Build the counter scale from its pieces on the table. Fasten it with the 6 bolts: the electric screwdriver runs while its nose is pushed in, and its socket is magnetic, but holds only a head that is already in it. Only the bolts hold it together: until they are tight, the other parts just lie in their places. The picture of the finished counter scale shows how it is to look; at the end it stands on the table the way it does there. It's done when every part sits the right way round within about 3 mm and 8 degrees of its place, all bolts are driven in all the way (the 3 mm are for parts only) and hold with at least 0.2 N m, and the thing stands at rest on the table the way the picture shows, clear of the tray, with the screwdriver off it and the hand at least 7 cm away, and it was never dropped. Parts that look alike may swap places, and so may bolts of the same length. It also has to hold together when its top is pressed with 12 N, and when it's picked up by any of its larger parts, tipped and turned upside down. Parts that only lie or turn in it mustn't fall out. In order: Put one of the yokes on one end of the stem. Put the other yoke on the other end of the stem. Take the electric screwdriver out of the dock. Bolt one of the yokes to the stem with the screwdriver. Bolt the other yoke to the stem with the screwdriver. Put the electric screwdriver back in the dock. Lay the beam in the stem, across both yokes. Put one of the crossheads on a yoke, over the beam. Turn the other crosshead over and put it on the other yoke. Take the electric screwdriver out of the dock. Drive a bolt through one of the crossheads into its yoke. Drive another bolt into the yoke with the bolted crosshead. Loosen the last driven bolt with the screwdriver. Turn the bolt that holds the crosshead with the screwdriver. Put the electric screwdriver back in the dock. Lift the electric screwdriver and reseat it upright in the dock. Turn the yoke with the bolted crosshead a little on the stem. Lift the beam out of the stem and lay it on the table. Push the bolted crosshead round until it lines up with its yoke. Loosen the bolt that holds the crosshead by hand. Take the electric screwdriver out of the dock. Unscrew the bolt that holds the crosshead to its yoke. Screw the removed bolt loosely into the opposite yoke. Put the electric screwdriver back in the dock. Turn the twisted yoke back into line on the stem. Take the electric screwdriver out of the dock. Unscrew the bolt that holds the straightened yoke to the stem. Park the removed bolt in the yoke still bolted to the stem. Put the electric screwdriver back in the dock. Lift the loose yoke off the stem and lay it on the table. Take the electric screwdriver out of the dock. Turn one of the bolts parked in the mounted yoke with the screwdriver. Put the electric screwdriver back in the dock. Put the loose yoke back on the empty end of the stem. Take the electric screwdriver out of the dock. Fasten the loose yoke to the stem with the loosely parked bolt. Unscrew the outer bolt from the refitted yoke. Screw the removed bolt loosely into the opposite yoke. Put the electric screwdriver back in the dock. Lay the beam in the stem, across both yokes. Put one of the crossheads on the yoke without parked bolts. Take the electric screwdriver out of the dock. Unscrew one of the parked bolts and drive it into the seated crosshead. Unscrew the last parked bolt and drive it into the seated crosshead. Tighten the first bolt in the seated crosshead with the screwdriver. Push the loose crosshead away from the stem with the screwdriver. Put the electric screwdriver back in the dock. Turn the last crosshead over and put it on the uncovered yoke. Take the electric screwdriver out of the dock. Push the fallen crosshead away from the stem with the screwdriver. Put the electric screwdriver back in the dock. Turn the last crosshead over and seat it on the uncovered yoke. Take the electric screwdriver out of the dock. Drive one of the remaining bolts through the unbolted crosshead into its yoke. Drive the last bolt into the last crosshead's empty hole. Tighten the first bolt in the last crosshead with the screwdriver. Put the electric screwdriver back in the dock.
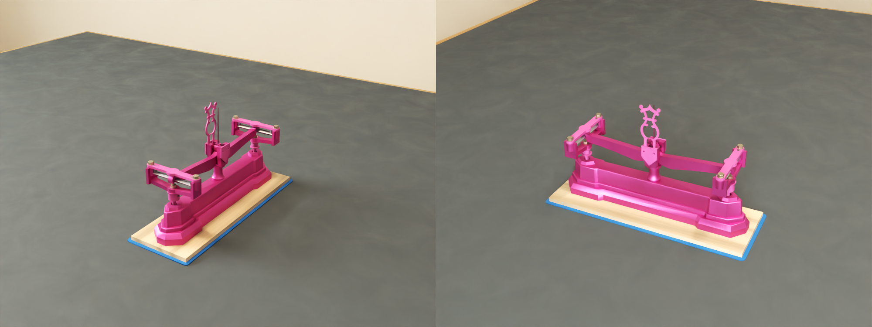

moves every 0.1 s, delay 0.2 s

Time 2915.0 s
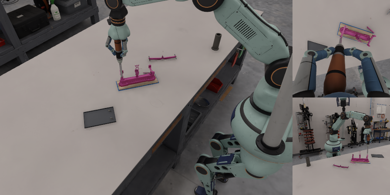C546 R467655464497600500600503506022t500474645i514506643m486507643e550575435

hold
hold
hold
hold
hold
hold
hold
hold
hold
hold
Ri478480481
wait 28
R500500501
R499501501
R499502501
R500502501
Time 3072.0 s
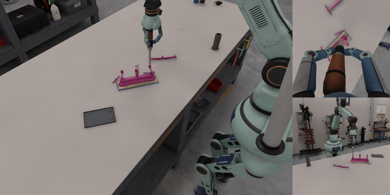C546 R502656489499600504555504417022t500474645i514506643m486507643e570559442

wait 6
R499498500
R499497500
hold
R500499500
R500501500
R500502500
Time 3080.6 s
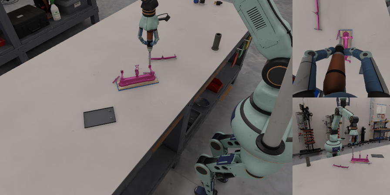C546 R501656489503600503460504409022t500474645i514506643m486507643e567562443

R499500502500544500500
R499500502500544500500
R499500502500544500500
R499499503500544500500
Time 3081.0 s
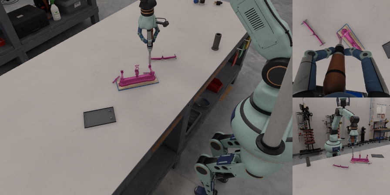C546 R500657490504600501411504455022t500474645i514506643m486507643e565564444

R500499503500544500500
R501500503500545500500
R501500503500544500500
R501499502499544500500
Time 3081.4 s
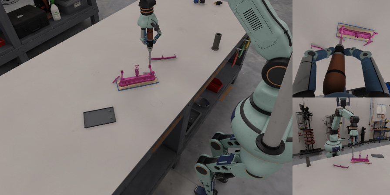C546 R500657491504600499402505521022t500474645i514506643m486507643e565565446

R501499502500544500500
R502500502500545500500t500531482
R503499502500545500500
R503499502500544500500t500530483
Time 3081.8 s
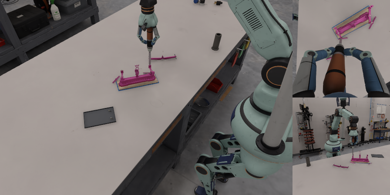C546 R500657492503600496438505578022t500474645i514506643m486507643e565565447

R503499501500544501500
R503499500500544501500
R503499500500544500500
R502500499500544500500
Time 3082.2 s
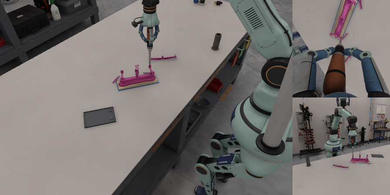C546 R501657493500600496492504600022t500474645i514506643m486507643e567564447

R502500499500544500500
R503500498500544500500
R503500498500545500500
R502500497500545501500
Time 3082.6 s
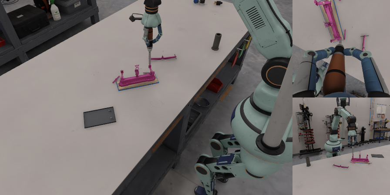C546 R502657492497600497562504578022t500474645i514506643m486507643e569562446

R501499497500539501500i478482482
R501499498500530500500
R500499499500519500500t500531482
hold
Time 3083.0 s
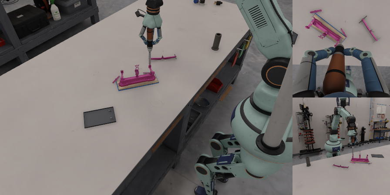C546 R503657491496600499595504531022t500474645i514506643m486507643e570560444

Rt500530483
R500499500500500500500
hold
Rt500531482
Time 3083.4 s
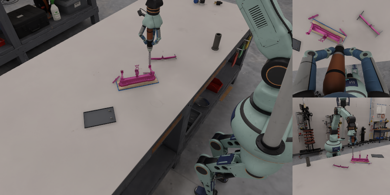C546 R503657491496600500597504524022t500474645i514506643m486507643e570560444

hold
Rt500530483
hold
hold
Rt500531482
hold
Rt500530483
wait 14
R500498499
hold
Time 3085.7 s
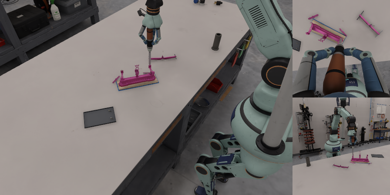C546 R503657491496600500597504524022t500474645i514506643m486507643e570560444

R500499500t500531482
hold
hold
Rt500530483
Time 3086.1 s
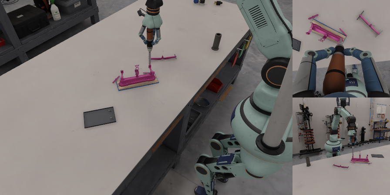C546 R503657491496600500597504524021t500474645i514506643m486507643e570560444

hold
hold
Rm521481482
hold
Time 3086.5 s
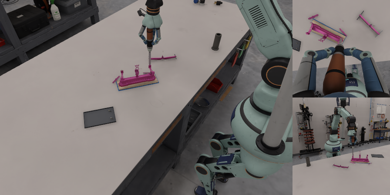C546 R503657491496600500597504524022t500474645i514506643m486507643e570560444

Rt500531482
hold
hold
Rt500530483
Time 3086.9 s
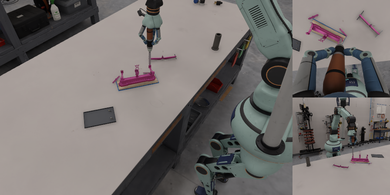C546 R503657491496600500597504524022t500474645i514506643m486507643e570560444

hold
hold
hold
hold
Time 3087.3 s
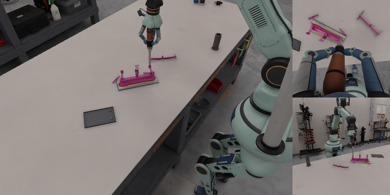C546 R503657491496600500597504524022t500474645i514506643m486507643e570560444

hold
hold
hold
hold
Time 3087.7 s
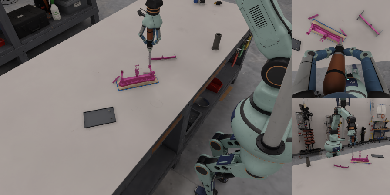C546 R503657491496600500597504524022t500474645i514506643m486507643e570560444

hold
hold
hold
hold
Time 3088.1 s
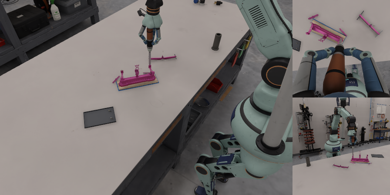C546 R503657491496600500597504524022t500474645i514506643m486507643e570560444

hold
hold
hold
hold
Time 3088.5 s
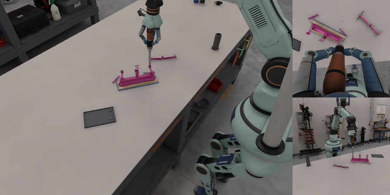C546 R503657491496600500597504524022t500474645i514506643m486507643e570560444

R500500500
R500501500
R500499500
hold
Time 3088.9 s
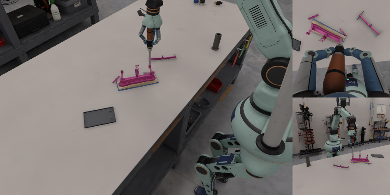C546 R503657491496600500597504524022t500474645i514506643m486507643e570560444

hold
hold
hold
hold
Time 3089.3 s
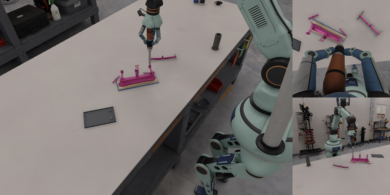C546 R503657491496600500597504524022t500474645i514506643m486507643e570560444

hold
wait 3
Rt500531482
hold
Rt500530483
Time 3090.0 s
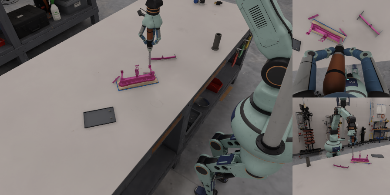C546 R503657491496600500597504524022t500474645i514506643m486507643e570560444

hold
hold
Rt500531482
hold
Rt500530483
Ri478481481
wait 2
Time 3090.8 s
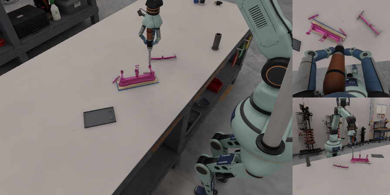C546 R503657491496600500597504524022t500474645i514506643m486507643e570560444

hold
hold
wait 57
R500497500
R500495500
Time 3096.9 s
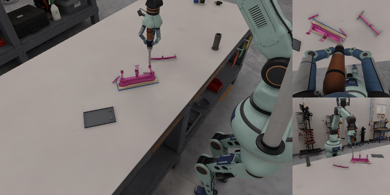C546 R503657491496600500597504524022t500474645i514506643m486507643e570560444

R500493500t500531482
R501491498t500530483
R502489496
R504489490500500501500
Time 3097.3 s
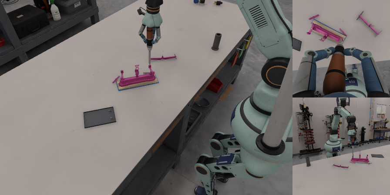C546 R503654491496600500597504524022t500474645i514506643m486507643e571559443

R507492482
R508497477
R508503476
R506506480
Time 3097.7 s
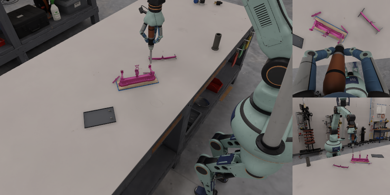C546 R506651484495600500597505524022t500474645i514506643m486507643e575554439

R503507486499500499500
R502505492
hold
hold
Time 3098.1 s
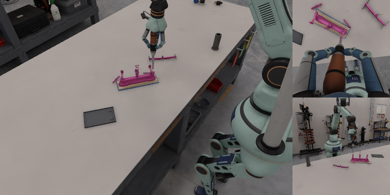C546 R508654477496600499597504524022t500474645i514506643m486507643e576552436

Ri477482481
hold
hold
hold
hold
Rt500531482
hold
Rt500530483
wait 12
R500500500
R500502500
R500503500
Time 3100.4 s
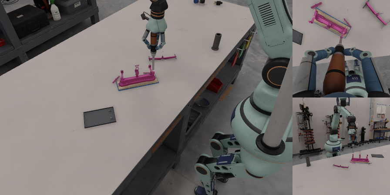C546 R508654477496600499597504524021t500474645i514507643m486507643e576552436

R500504500m522482482
R500504500
R500504500t500531482
R500503500
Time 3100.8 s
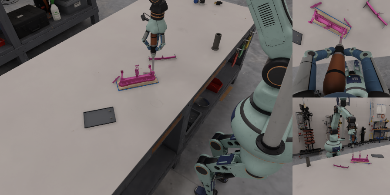C546 R508656477496600499597504524021t500474645i514507643m486507643e575553437

R501503500
R501503501t500530483i478481481
hold
R500499500
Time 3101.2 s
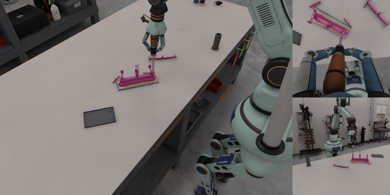C546 R508658478496600499597504524021t500474645i514507643m486507643e575554437

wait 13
R500500500
R500501500
R500499500
hold
hold
hold
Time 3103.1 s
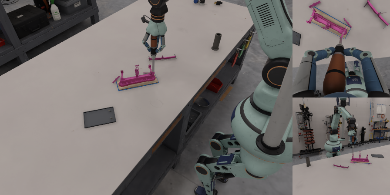C546 R508658478496600499597504524021t500474645i514506643m486507643e575554437

hold
hold
hold
hold
hold
hold
hold
hold
hold
hold
hold
hold
hold
hold
hold
hold
hold
hold
hold
hold
hold
R500500500
hold
R500499500
hold
hold
hold
hold
hold
hold
hold
hold
hold
hold
hold
hold
hold
hold
hold
hold
Rm521481482
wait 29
R500498500
R500497500
R500494500i477481480m521482482
R500491500
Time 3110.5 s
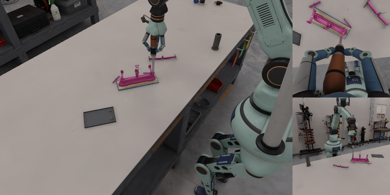C546 R508658478496600499597504524021t500474645i514506643m486507643e575554437

R499486499
R498479497501501501500
R492472494501501502500
R485467492501500503500
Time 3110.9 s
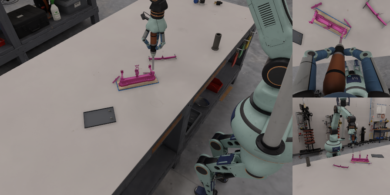C546 R507652477495600500597505523021t500474645i514506643m486507643e577552435

R475469490502500503500
R465475488502499503500
R458486486500498502500
R455498485499498501500
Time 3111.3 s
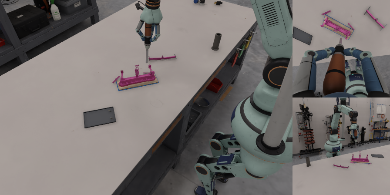C546 R496639473491600503597508524021t500474645i514506643m486507643e576551433

R455510486
R458520488499500499500
R464526492499500498500
R471529495499501498500
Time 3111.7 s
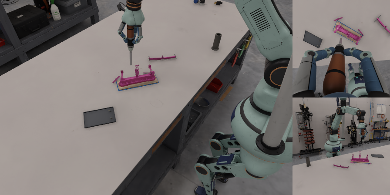C546 R479641467491600501596508525021t500474645i514506643m486507643e566558433

R480525497499501498500
R488518499499501498500
R495510500
R499503500
